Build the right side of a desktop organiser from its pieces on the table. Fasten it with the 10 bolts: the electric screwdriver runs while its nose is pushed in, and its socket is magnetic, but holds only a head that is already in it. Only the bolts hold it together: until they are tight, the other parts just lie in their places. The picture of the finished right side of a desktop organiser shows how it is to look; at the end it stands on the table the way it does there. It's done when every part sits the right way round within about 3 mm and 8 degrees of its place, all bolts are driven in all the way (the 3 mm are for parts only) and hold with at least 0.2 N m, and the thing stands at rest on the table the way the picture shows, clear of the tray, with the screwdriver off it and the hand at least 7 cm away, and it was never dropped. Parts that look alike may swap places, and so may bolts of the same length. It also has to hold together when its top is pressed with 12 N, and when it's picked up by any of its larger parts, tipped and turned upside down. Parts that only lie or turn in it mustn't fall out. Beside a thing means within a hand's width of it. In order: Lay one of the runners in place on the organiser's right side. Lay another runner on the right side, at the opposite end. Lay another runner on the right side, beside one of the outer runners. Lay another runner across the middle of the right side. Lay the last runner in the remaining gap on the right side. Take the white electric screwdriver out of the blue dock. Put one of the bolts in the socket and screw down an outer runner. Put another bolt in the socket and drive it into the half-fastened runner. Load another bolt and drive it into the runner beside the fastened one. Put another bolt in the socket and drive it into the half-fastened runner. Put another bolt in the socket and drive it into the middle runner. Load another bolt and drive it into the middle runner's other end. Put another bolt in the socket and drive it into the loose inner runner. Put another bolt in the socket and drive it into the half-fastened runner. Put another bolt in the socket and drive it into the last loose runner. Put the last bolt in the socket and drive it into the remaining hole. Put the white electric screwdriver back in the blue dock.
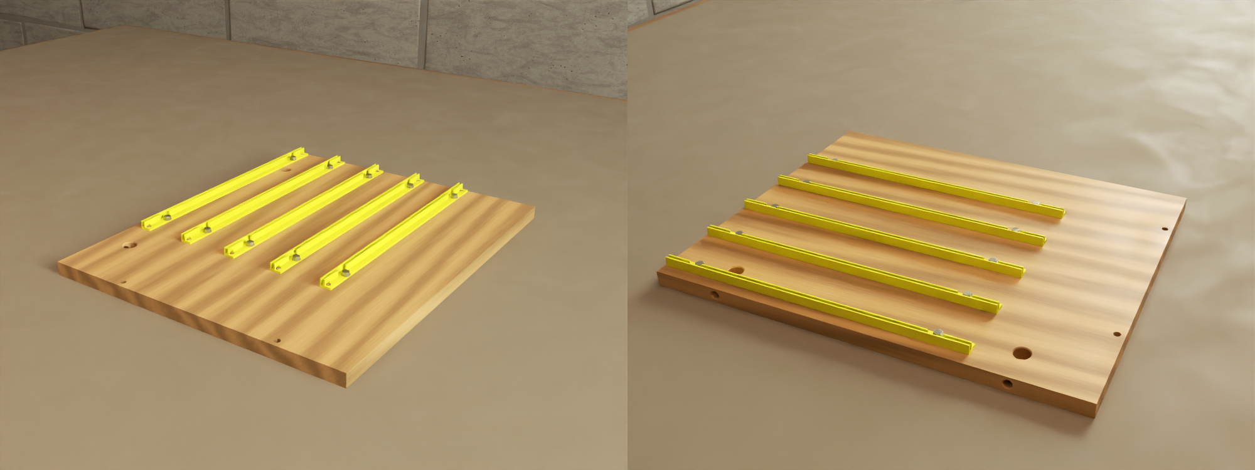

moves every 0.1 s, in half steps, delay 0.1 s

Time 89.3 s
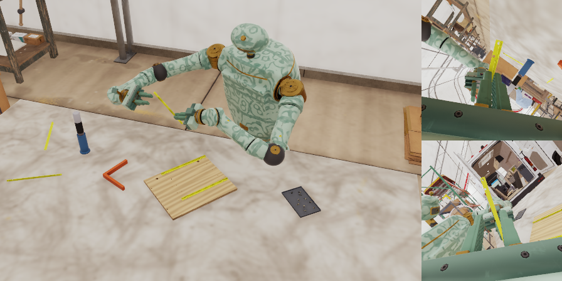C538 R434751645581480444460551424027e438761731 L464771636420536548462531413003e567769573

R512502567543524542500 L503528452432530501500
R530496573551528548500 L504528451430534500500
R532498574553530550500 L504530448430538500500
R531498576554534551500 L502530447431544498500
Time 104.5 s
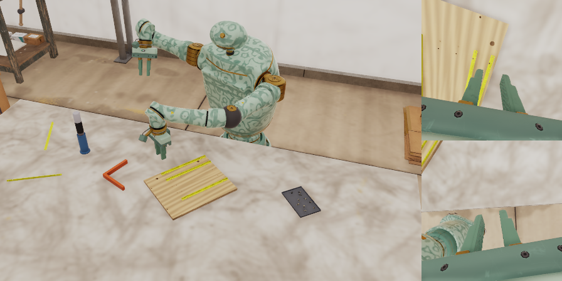C538 R422748692495591458401501515027e419735777 L449785587500600500440500580029e521738592

B518464515
B516470512
B512477509
B508484507
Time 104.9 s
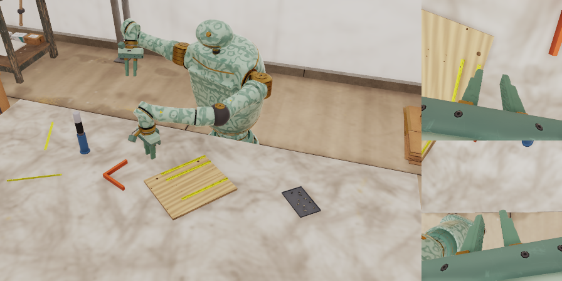C538 R407748691497591458401502511027e400735776 L439785587500600500436500577029e511738595

B504492504
B503493503
B505485505
B509472511
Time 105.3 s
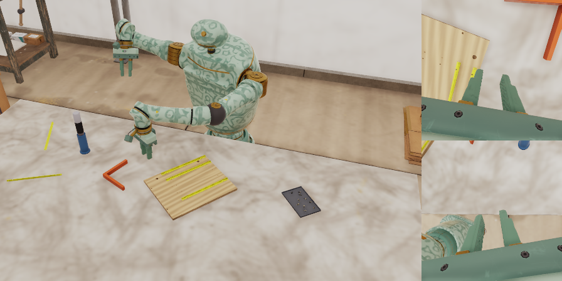C538 R403748691497591458400501510027e394735775 L436785587500600500435500576029e507738597

B514461515
B517453519
B519448521
B520445522
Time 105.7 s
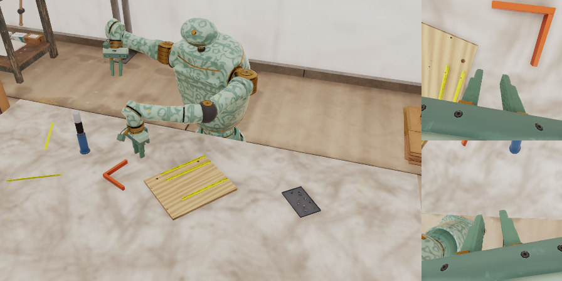C538 R386748691499591458400501505027e370735775 L425785589500600500431500573029e494738603

R499500502499500502500 B520446522
B518449520
B515456517
B512467513
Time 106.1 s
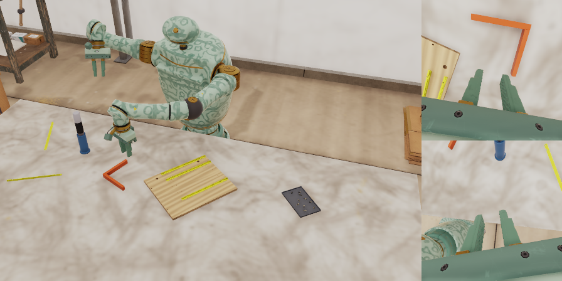C538 R368748691501591458400501499027e352735774 L412785591500600500428500569029e483738608

B508480508
hold
L504498501
hold
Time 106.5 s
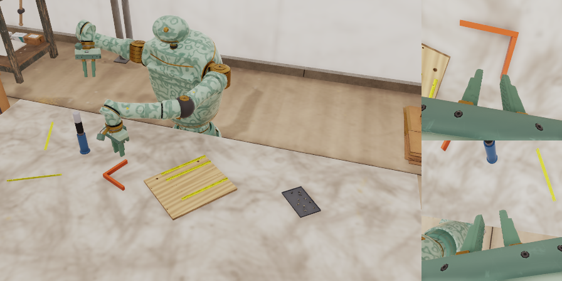C538 R360748690502591458400501497027e341735773 L406785591501600500426500567029e476738610

hold
hold
hold
hold
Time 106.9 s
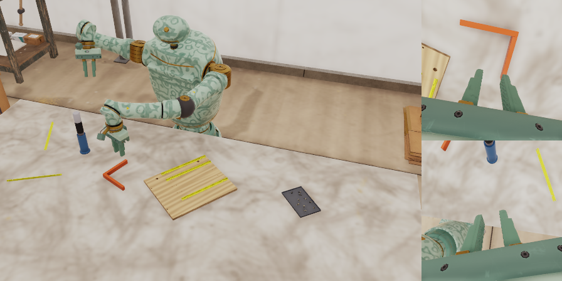C538 R360748690502591458400501497027e341735773 L407785591500600500426500567029e476738610

R502498501
hold
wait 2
R495504496
R486510489503500500500
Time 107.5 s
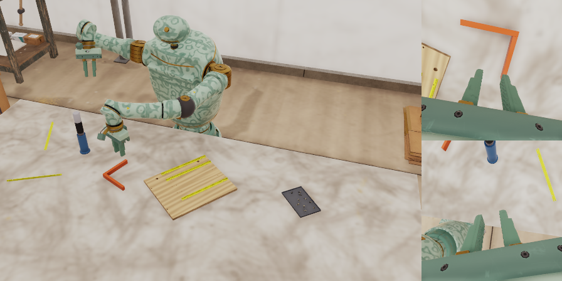C538 R360748690502591458400501497027e341735773 L407785591500600500426500567029e476738610

R472522477507498500500
R457536460512498501500
R443546450515498504504
R436550445515496504500
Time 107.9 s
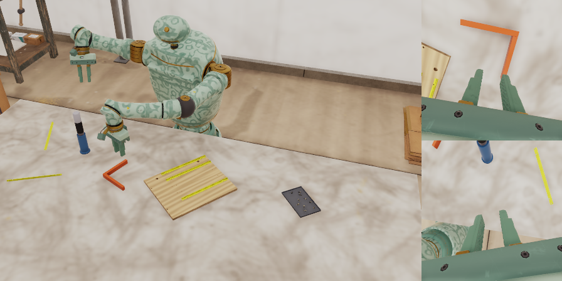C538 R351755682502594465400500495027e338736765 L407785591500600500426500567029e476738610

R435550444515496504500
R434550445515496504500
R434550445515498504500
R434550445516498502500
